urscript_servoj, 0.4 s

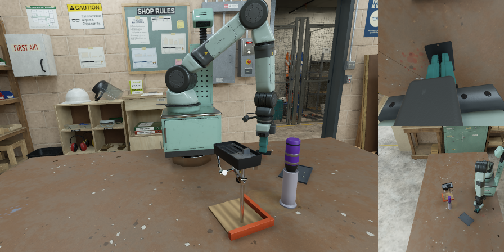R joints -65 47 11 128 -60 9 77, 98 315 62, 1 0 -100, 81 -58 1, 7. Camera 917 -73 391, -97 7 -24, 8 100 -4
servoj([-1.1373, 0.8239, 0.1847, 2.2383, -1.0474, 0.1605, 1.3511])
rq_move(237)

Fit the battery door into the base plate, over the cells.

servoj([-0.7332, 0.6199, 0.4814, 2.3392, -0.8809, 0.3587, 1.1269])
rq_move(255)
